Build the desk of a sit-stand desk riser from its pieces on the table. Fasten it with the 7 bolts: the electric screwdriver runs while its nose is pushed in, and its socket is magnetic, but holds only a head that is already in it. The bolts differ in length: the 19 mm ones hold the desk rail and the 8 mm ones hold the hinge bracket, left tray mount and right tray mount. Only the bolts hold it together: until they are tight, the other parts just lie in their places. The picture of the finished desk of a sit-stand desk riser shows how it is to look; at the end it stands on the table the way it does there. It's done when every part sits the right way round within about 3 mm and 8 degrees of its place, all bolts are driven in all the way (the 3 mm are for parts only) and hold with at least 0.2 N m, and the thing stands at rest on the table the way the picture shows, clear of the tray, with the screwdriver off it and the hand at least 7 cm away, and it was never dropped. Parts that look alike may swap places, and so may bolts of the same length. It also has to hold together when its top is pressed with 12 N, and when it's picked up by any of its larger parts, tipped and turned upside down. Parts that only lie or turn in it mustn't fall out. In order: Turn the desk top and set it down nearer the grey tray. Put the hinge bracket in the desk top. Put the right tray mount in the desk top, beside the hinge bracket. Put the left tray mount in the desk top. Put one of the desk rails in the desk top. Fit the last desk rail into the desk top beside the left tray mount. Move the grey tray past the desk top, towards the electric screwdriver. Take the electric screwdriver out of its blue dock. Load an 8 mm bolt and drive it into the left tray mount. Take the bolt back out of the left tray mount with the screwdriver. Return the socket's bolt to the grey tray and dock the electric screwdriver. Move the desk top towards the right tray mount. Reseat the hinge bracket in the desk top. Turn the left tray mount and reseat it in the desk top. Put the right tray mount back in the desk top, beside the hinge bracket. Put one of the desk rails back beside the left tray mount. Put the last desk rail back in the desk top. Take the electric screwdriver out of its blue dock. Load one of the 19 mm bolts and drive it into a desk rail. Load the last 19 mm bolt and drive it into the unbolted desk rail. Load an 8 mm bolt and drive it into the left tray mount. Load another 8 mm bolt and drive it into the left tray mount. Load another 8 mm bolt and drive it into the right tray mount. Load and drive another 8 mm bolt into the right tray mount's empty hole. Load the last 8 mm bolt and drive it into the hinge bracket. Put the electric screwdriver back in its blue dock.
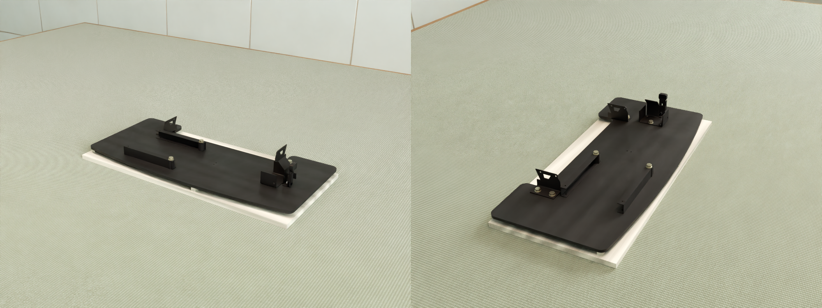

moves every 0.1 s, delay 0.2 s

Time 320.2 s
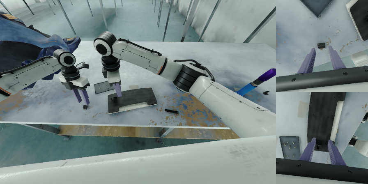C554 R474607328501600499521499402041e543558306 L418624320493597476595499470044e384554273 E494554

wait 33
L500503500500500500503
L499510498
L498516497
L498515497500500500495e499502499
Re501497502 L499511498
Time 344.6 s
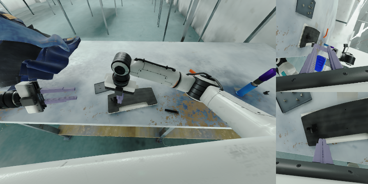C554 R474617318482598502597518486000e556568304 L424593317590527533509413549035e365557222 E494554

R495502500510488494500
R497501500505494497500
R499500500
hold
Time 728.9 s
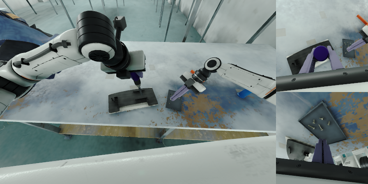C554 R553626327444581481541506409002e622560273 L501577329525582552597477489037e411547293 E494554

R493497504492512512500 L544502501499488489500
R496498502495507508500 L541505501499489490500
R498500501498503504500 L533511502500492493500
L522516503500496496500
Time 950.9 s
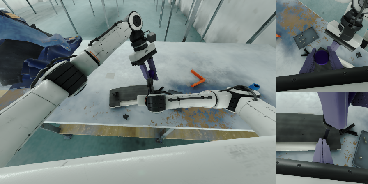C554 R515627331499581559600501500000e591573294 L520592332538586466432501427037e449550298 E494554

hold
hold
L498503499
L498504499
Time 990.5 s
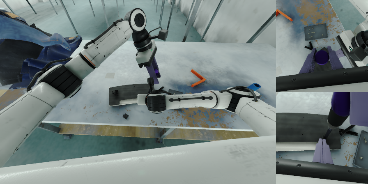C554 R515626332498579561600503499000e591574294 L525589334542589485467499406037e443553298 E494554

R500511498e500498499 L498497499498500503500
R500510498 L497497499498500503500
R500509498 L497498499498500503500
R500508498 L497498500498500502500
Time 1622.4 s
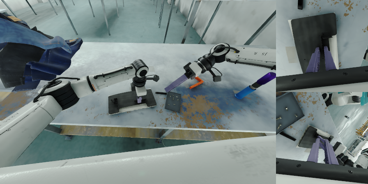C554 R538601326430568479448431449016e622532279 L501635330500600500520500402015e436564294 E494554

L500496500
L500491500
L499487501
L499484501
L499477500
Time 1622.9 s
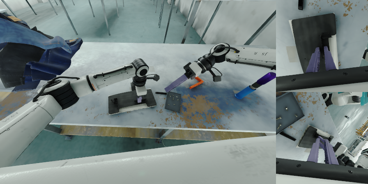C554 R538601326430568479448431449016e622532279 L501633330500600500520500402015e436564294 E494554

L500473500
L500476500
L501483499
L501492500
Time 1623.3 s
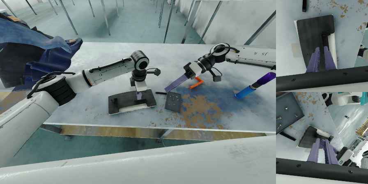C554 R538601326430568479448431449016e622532279 L501623330500600500520500402015e435560296 E494554

L500498500
hold
L500500500
hold
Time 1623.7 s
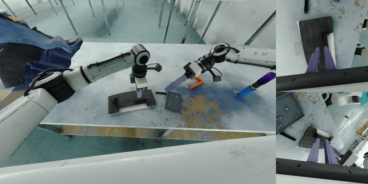C554 R538601326430568479448431449016e622532279 L501619330500600500520500402015e435558296 E494554

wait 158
R500501500500499500504 L499500500
R502506503503496497500 L494497499
R503512507506491493513 L488494498
R505518512510486488500 L483491497
R507524516513482484521e476489525 L481490496
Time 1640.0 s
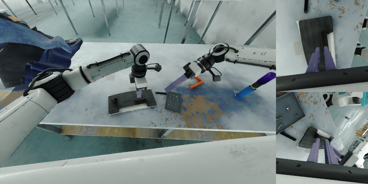C554 R539602327432570479449433446016e622532280 L500618330500600500520500402015e434558296 E494554

R507526518514480482500 L484491496e483496498
R507526519515479482507 L488494497
R507526519515479482500 L494497498
R508527520515480482500
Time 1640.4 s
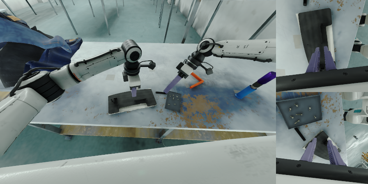C554 R541610332451584477452452427037e612527291 L493614329500600500520500402015e426556296 E494554

R507524521515480483500
R506521519514481484500e478502514
R504516514511486487500e485507509
R502511510507491491500
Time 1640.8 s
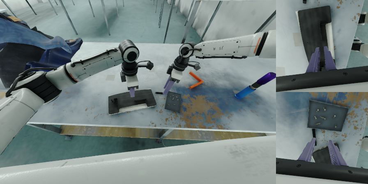C554 R544622341482597487470482406044e600525299 L491614328500600500520500402015e425556295 E494554

R501505505504495496500
R500500502
R500500500500500500500 L500500500
hold
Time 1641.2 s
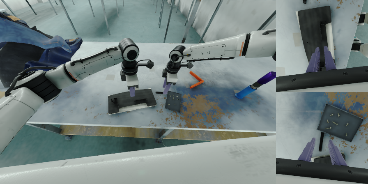C554 R546628346501600499488499401044e595526302 L491612328500600500520500402015e425556295 E494554

hold
hold
hold
hold
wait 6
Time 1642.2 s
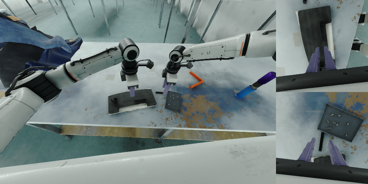C554 R546628347501600499488499401044e595526303 L491613328500600500520500402015e425556295 E494554

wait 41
R500501500500500500479
R501507499
R501514499
R500516500
R500514500
R500510500
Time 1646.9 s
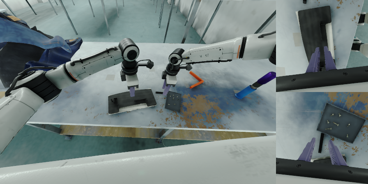C554 R546632346501600499488499401036e594528303 L491613328500600500520500402015e425556295 E494554

R500508500
R500507500
R501506500
hold
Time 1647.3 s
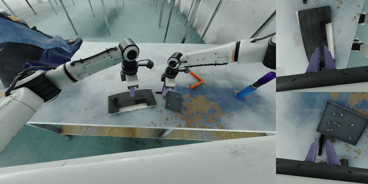C554 R546636346501600499488499401023e593530304 L491613328500600500520500402015e425556295 E494554

R500501500
hold
R500501500500500500477
hold
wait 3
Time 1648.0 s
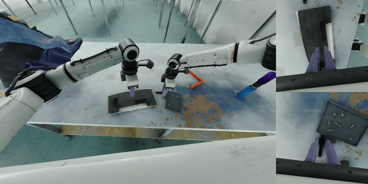C554 R546637346501600499488499401023e593531304 L491613328500600500520500402015e425556296 E494554

hold
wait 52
R500498500 L499499500499498499505
R500489500 L497498501495493497500
R497479501501499501500 L494496501491488495513
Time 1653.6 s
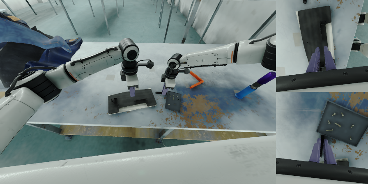C554 R546637346501600499488499401010e593531304 L491612328500600499520499402015e425556295 E494554

R489471499503494503500 L491493501487481492500
R479470497506487506500 L489491502483476490514
R467478495510480510500 L489490502482474490500
R460487492512475512500 L490490502482474490507
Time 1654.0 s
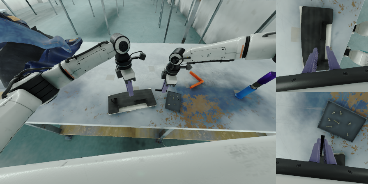C554 R543627346497600503495503400010e595527302 L488610329511598485541481411037e422557295 E494554

R457490492513473514500e511501494 L490489504482474490500e487503494
R456490492513473514500 L490489505482474489500
R457489491513473514500 L489488506482474489500
R457489490513474514500 L490490505482475490500
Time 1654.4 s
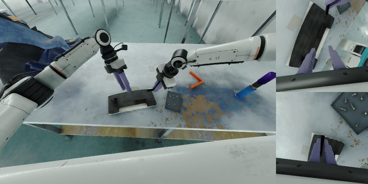C554 R525622343475596516530524408010e601526299 L484605330536587468566451443044e418560292 E494554

R458489490513474514500 L494493503485478492500
R459489489513473514500e502512500 L499499500488483494500
R459489488513474514500 L505506498494491496500
R462490489512477513500 L508510496
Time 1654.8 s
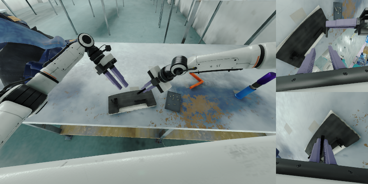C554 R507617339449584519556549433010e603530298 L480602332560572465572432483044e411564288 E494554

R471493492509482509500 L506507497500500500500
R482494495506488506500
R492497497503494503500
hold
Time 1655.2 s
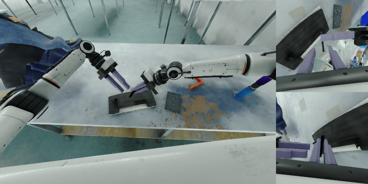C554 R492615335431572513563567461010e602538299 L483606331563569465571430489044e410568286 E494554

hold
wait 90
L500500500500500500487
L502502499
L504504498500500500474
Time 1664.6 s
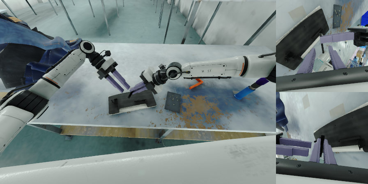C554 R491614335430570512563569464010e602540299 L483606331563569465571430489044e410568286 E494554

L505505497
L505504497500500500489
L504504497
L504504497499499499500
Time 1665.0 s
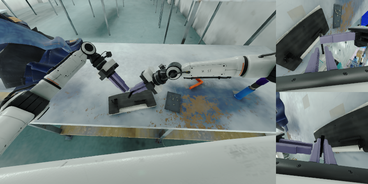C554 R491614335430570512563569464010e602540299 L484607330563569465571430489018e411569286 E494554

L505504497
L505505497500500500500
L505506497
L505506497
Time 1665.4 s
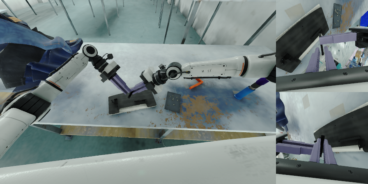C554 R491614335430570512563569464010e602540299 L486609329564569465570429490016e411571285 E494554

L505506497
L504505498
L503504498
L502503498
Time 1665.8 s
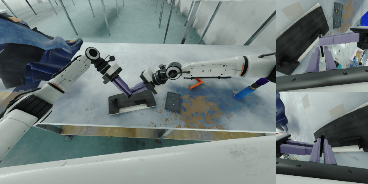C554 R491614335430570512563569464010e602540299 L488612327564569465570430489016e412572284 E494554

hold
hold
L500500500500500500484
hold
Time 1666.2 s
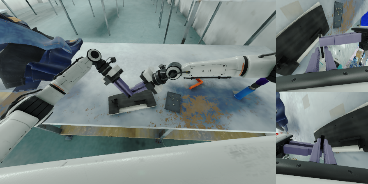C554 R491614335430570512563569464010e602540299 L489613327564569465570430489016e412573284 E494554

hold
hold
hold
hold
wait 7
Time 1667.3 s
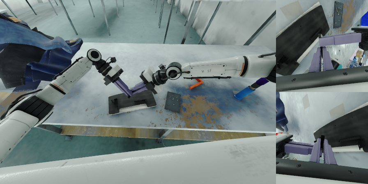C554 R491614335430570512563569464010e602540299 L489613327563569465570430489006e412573284 E494554

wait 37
R500500500500500501500
hold
hold
hold
hold
hold
hold
hold
hold
hold
hold
hold
hold
hold
hold
hold
hold
hold
hold
hold
hold
hold
hold
hold
hold
hold
hold
hold
hold
hold
hold
hold
hold
hold
R500500500500500500515
R500500500500500500506
hold
hold
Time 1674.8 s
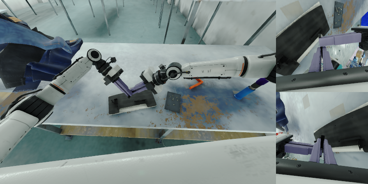C554 R491614335430570512563569464010e602540299 L489613327563569465570430489006e412573284 E494554

hold
hold
R502498499
R508493499
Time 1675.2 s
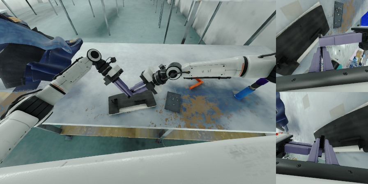C554 R491614335430570512563569464016e602540299 L489613327564569465570430489006e412573284 E494554

R517488499
R529488500
R538490500 L501500501501501501500
R543492499 L502503503504506502500
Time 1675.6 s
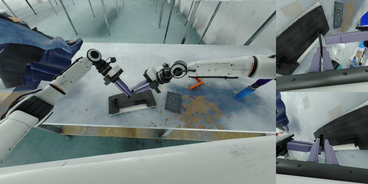C554 R495612334430570512563569464016e606539296 L489613327564569465570430489006e412573284 E494554

R545491499 L502506506508511504500
R545491500 L503510510512517507500
R543491499 L505512513515521509500
R542492499e518495473 L506513514517523510500
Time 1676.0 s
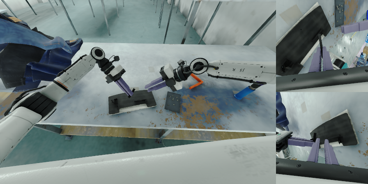C554 R516607334430570512563569464016e619540284 L490615329556574464571434475006e415571286 E494554

R538493499 L505513515517523510500
R528495500 L505512516517523510500
R518499500 L505513516517523510500
R509499500 L506512517518524509500
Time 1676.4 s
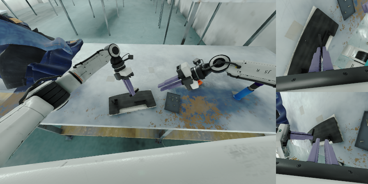C554 R532605334429570512563569465016e627540271 L492622334535588467565452441006e428564293 E494554

L506511517517524509500
L506510516516522509500
L507509515515520508500
L506507511512515506500
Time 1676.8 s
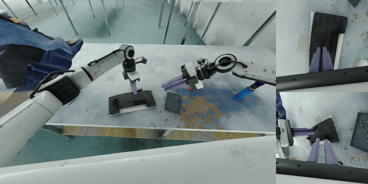C554 R537604333429570512563569464016e629540268 L495628342510598485539482410006e438560296 E494554

L503504507507510503500
L501502504503505501500
hold
hold
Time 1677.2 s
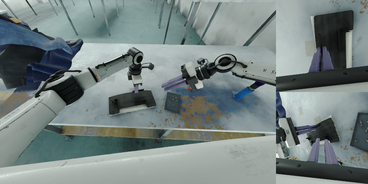C554 R537605333430570512563569464016e629540268 L497630346501600499520499402006e441559296 E494554

hold
hold
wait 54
L500505500
L499512499
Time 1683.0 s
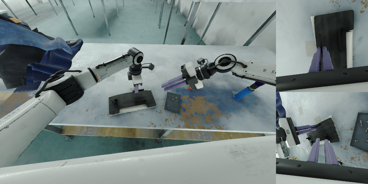C554 R537604333430570512563569464016e629540268 L497630346501600499520499402006e442559296 E494554

L500514499
L500512500
L500507500
L499504500
